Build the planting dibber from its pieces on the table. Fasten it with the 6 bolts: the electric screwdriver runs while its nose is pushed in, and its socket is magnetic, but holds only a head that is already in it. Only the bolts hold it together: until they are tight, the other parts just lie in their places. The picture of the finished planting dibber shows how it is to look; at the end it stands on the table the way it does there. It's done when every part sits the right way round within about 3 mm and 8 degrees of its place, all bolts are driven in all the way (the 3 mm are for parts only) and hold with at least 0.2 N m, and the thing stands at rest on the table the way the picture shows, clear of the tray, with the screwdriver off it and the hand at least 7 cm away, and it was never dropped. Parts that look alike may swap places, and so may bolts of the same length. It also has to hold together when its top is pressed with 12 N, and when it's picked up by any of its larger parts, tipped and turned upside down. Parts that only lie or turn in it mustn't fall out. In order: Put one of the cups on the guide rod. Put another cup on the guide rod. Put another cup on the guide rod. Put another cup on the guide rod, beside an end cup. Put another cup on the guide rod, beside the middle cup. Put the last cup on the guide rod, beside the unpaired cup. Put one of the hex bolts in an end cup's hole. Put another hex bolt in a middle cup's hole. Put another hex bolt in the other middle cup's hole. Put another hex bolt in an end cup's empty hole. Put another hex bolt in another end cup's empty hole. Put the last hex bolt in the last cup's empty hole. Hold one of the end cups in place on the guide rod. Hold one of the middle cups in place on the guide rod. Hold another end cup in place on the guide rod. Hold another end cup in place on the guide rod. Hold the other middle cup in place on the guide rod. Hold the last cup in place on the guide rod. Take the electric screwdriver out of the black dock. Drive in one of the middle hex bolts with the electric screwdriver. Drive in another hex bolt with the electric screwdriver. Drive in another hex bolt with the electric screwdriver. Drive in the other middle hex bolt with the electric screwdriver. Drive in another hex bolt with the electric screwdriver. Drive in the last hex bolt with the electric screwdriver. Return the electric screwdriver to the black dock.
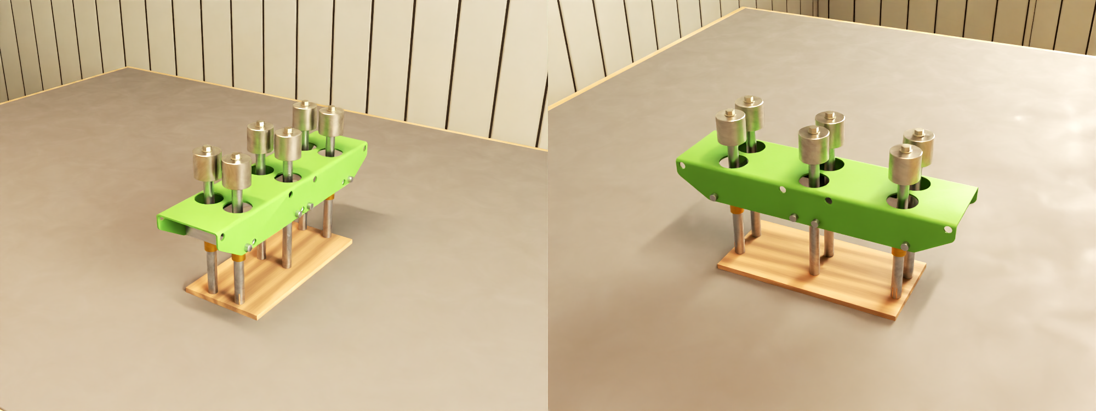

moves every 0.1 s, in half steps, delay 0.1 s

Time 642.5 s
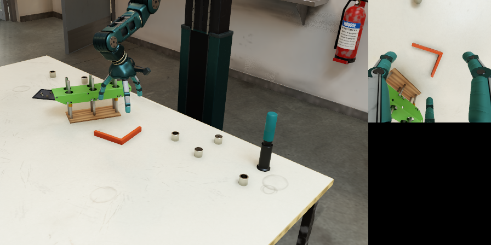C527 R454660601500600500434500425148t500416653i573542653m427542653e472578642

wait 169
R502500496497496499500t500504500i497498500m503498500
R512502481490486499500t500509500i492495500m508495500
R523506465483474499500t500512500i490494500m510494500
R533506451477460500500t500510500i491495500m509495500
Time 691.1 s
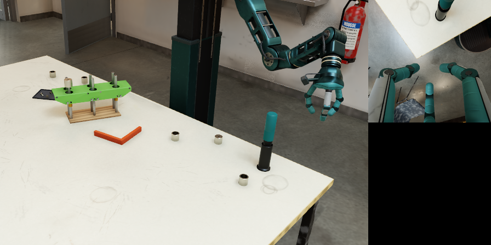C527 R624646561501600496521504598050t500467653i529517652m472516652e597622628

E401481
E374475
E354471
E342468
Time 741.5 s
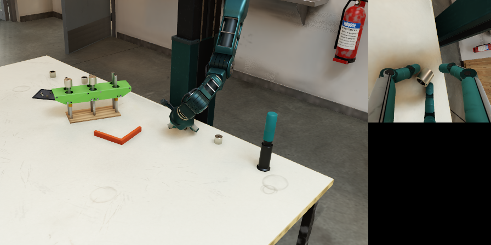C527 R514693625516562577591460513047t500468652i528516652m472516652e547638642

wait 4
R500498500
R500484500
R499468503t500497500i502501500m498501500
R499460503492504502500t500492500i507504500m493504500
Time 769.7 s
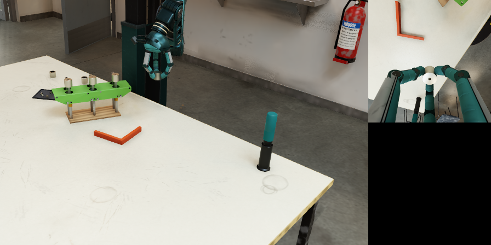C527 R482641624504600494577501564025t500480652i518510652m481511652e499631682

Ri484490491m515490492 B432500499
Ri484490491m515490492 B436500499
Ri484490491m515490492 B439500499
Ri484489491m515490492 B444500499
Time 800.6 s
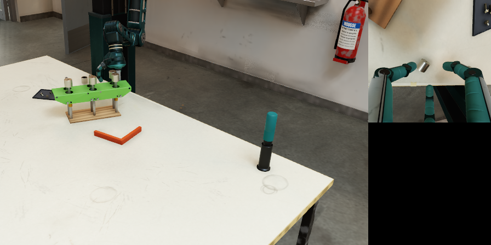C527 R428682699481596520449473582064t500460652i535520653m465520653e450647760

R495500499525536457500
R493500500524534459500
R493502500524534459500
R495504499523534458500
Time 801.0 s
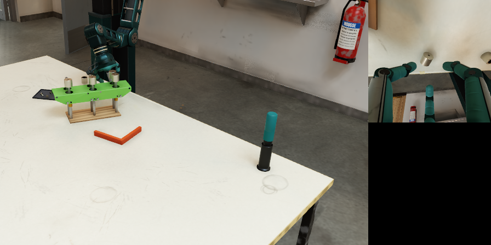C527 R428682699519591538462471588064t500460652i535520653m465520653e441644749

R495506499523534458500
R495508499524534459500
R495510499522530463500
R497512499518526468500
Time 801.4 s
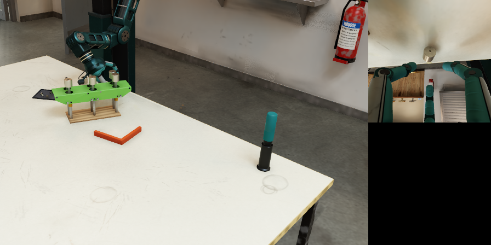C527 R428683699555571544475464590064t500460652i535520653m465520653e431639743

R498514501514520477500
R498516501510514485500
R498512501
hold
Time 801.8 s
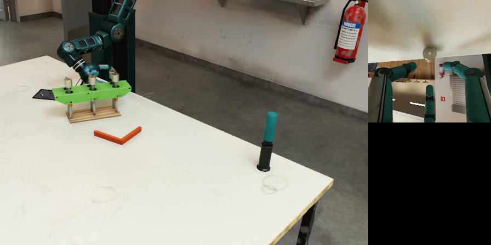C527 R428685699574554541482458589064t500460652i535520653m465520653e425636740

R500500500500500500500
hold
hold
hold
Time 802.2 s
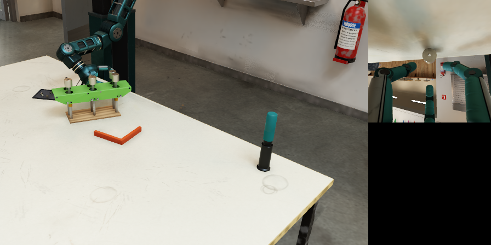C527 R428686699575553540482458589064t500460652i535520653m465520653e425636740

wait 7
Rt500501500i499499500m502499500
R502510499500502500500t500505500i495497500m505497500
R502522499500504500500
R501528502500504500500t500505500
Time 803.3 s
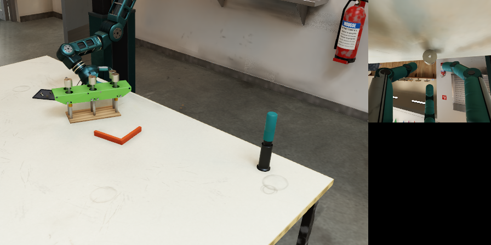C527 R428687699575553540483458589058t500462652i533519653m468519653e425636740

R499526503i496497499m505497499
R500524500t500501500i499500500m501500500
R500520500
R500514500
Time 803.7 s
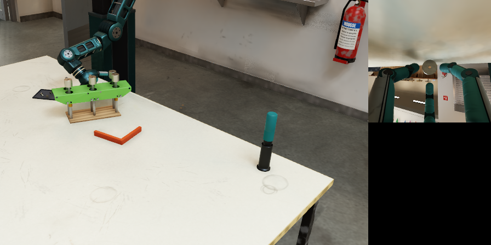C527 R428692699576552539484458589050t500466652i529517652m472516653e424635740

hold
hold
Rt500501500i499499500m502499500
Rt500506500i494497500m506496500
Rt500511500i489494500m511494500
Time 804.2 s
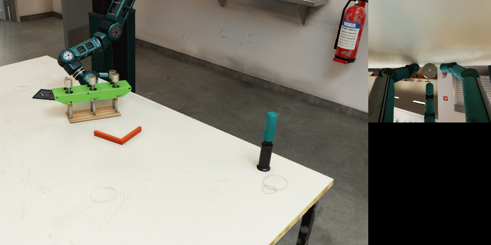C527 R428694699576553539484458589051t500466652i530517653m471517653e424635739

Rt500511500i489494500m511494500
Rt500511501i489494500m511493500
Rt500501500i498499499m502499499
Rt500505497i491495495m506497496
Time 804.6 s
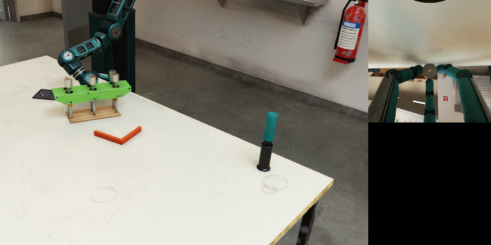C527 R428694699576553539484458589030t500476653i522513654m482510653e424635739

Rt500510494i485491491m510494493
Rt500513493i483490490m512493492
Rt500515494i483490492m510494495
hold
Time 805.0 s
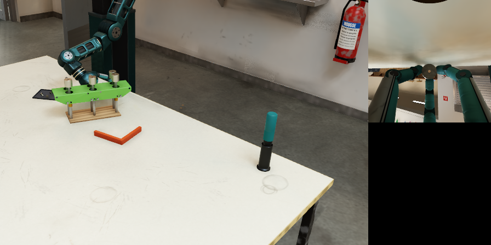C527 R428694699576553539484458589024t500476652i520512652m488507649e424635739

R500500500m508495496
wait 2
Ri484490492m508495496
Ri484489492
Ri484489492
Ri484489492
Ri484489492
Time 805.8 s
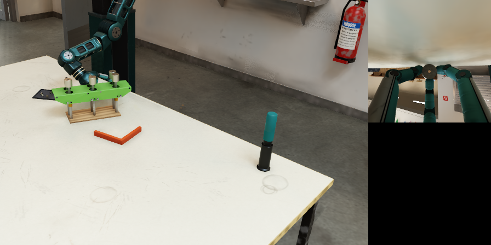C527 R428694699576553539484458589024t500476652i520512652m488507649e424635739

Ri484489492m507495496
Ri484489492m507495496
Ri484489492m507495496
Ri484489492m507495496
Ri484488492m507495496
Ri484488492m507494496
R500496500i484488492m507494496
R499478498497498502500i484488491m507494496
R499460494493496504500i484488491m506495497
R497450483485490509500i484487491m506495497
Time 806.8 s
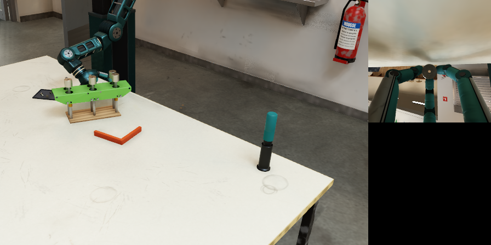C527 R428691699575554539484459590023t500476652i520512653m489507649e424635740

R494446471475484513500i484487491m505495497
R494444464468478517500i484487491m505495497
R493444462467476518500i485487491m505495497
R491448466467478518500i485487491m505495497
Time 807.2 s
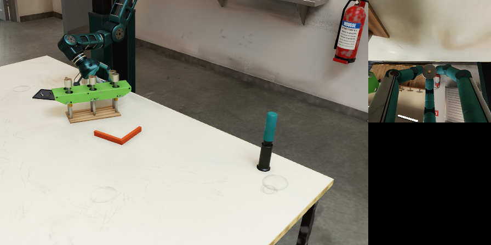C527 R427680693563569535475474594023t500476652i520512653m489506649e427637740

R488450465467478518500i485487491m505495497
R491452466467478518500i485486491m505495497
R492452463467478518500t500515494i485486491m505495497
R492454463467478518500i485486491m505495497
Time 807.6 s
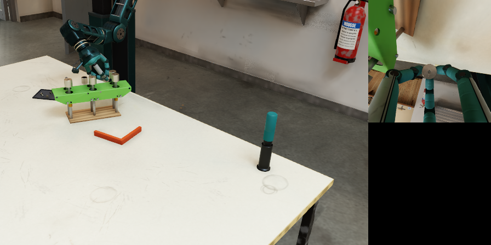C527 R424669685547585525462494592023t500476652i520512653m489506649e428636738

R492454463465476519500i485486491m505495497
R492456463465476519500i485486491m505495497
R490458464467478518500i485486491m505495497
R490462464467478518500i485486491m504495497
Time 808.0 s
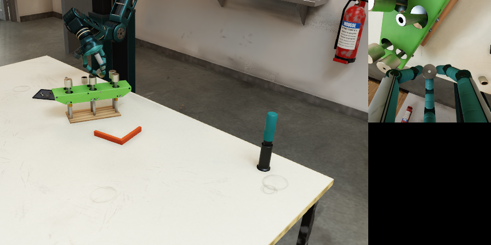C527 R422660676531595508446510584023t500476652i520512653m489506649e428635736

R491464466465478519500i485486491m504495497
R491466466465478519500i485486491m504495497
R491468466468478520500i485485491m504495497
R490470464468478520500i485485491m504495497
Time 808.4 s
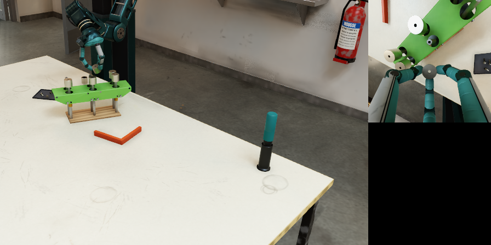C527 R419653668517598487431521569023t500476652i520512653m489507649e428634735

R488472465465478519500i485485491m504495498
R489476467465478519500i486485491m504495498
R490484469468478517500i486485491m503495498
R492496472472480515500i486485491m503495497
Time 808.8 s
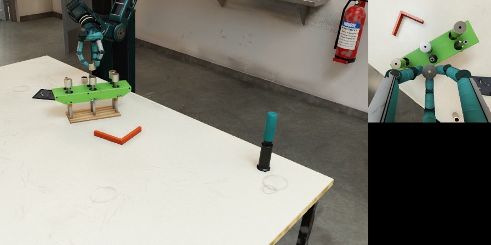C527 R416647660507593465418525551023t500476652i520512653m489507650e428634735

R493506476477486512500i486485491m503495497
R496516486486492508500i486485491m503495498
R499518494493496504500i486485491m503495498
R501512497497498502500t501515493i486485491m503495498
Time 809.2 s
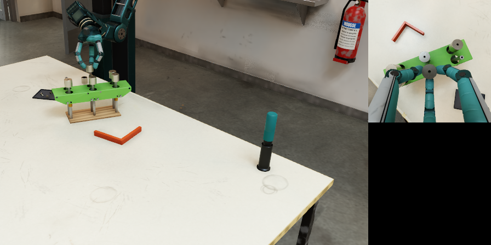C527 R415649655504588452411525539023t500476652i520512653m488507649e429636736

R500504500i486485491m503495498
Ri486485491m503495498
Ri486485491m503495498
Ri486484491m503495498
Ri486484491m502495498
Ri486484491m502496499
Ri486484491m502496499
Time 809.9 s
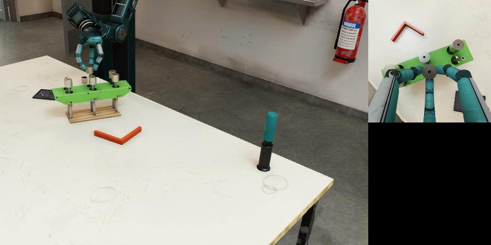C527 R415650655503587452411525539023t500476652i520512653m488507650e430636737

Ri486484491m502496499
Ri486484491m502495498
Ri486484491m502495498
Ri486484491m502495498
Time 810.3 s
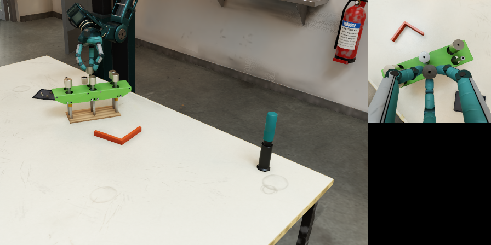C527 R415650655503587452411525539024t500476652i520512653m488507650e430636737

Ri486484491m502496499
Ri486484491m502496499
Ri486484491m502496499
Rt501515493i486484491m502496498
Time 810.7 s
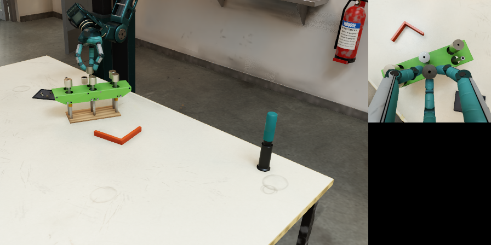C527 R415650655503587452411525539024t500476652i520512653m488507650e430636737

Rt501515493i486484491m502496498
Rt501515493i486484491m502496498
R500504500i486484491m501496499
R500516500501500497500i486484491m501496499
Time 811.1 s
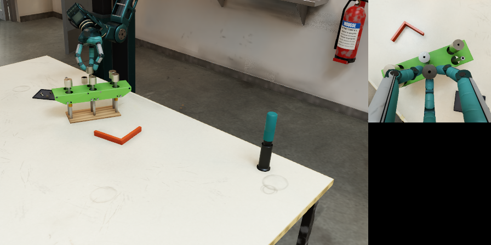C527 R415650655503587452411525539024t500476652i520512653m488507650e430636737

R501526502500500496500i486484491m501496499
R501530502i486484491m501496499
R501526502i486484491m501496499
R500520500i486484491m501496499
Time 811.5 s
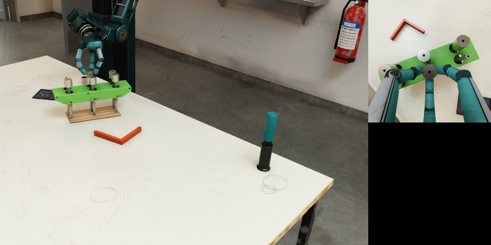C527 R415656655505587452412527539024t500476652i520512653m488507650e431637739

R500516500i486484491m501495499
Ri486484491m501495499
Ri486484491m501495499
Ri486484491m501495499
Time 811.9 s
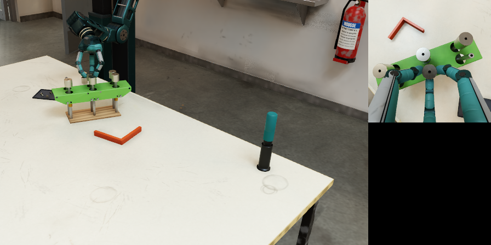C527 R415658655505587451412527538024t500476652i520512653m488507650e431638740

Ri486484491m501495499
Ri486484491m501495499
Ri486484491m501495499
Ri486484491m501495499
Ri486484491m501495499
Ri486484491m501495499
Ri486484491m501495499
Ri486484491m500495499
Ri486484491m500495499
Ri486484491m500495499
Rt501514494i486488492m500496499
Rt500506498i494493497m500498500
Rt500499500i500500501m499500500
Rt500499500i501500500
Rt500499500i501501500m498501500
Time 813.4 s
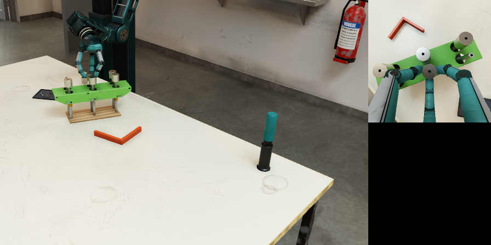C527 R415658655505587451412527539026t500475653i521512653m488507650e431638740

Rt500498499i501501499m498501500
Rt500496499i503502499m496502500
Rt500492499i506503499m489507501
Rt500495501m488507502
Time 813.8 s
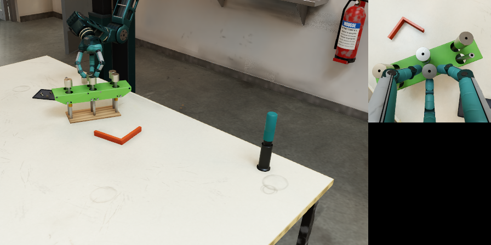C527 R415658655505587452412527539032t500472652i524514652m485509650e431638740

Rt500498501i503502500
Rm495503501
Rt500501500
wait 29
R499492503
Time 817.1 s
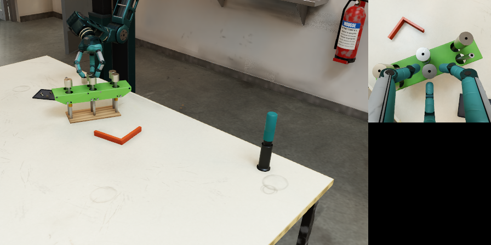C527 R415658655505587451412527539046t500468652i528516652m474515652e431638740

R499474505
R497462511t500498500i501501500m497501500
R498462515502504499500
R493476535503516498500
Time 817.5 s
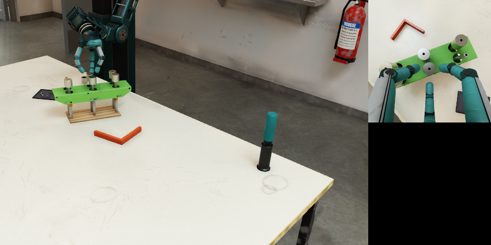C527 R415653657505587451412527539048t500467652i528516652m473516652e430637739

R486498562505532497500
R483518583506544494500
R477528589506550494500
R475536590509554495500
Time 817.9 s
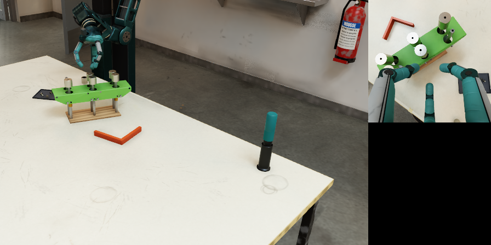C527 R411653670496589455425528561050t500466652i529517652m471517652e434642748

R473540591509554495500
R473542591509554495500
R474542588509554495500
R474544588510554497500
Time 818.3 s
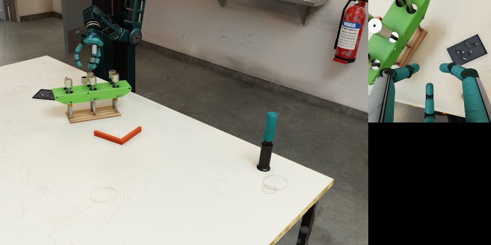C527 R405662690484592464457526586050t500466652i529517652m471517652e445648764

R472544589510554497500
R472546589509554495500
R473546591509554495500
R476546587509552495500
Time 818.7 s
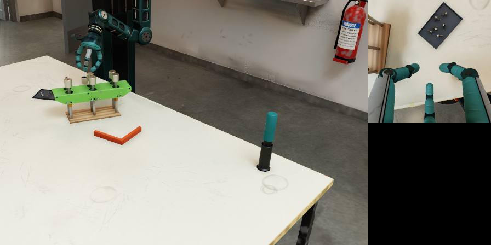C527 R399671710476595478495521598050t500466652i529517652m471517652e457649776

R475548583510552497500
R477548575510548497500
R480544564508540498500
R484538550506530499500
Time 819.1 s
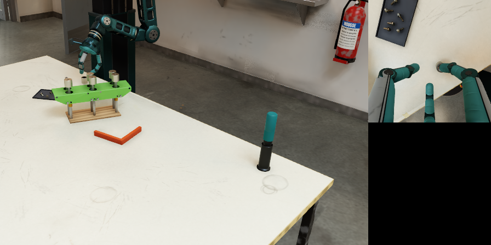C527 R394681727474596493531515594050t500466652i529517652m471517652e467647782

R489530532503518498500
R494518518502510499500
R499508505
hold
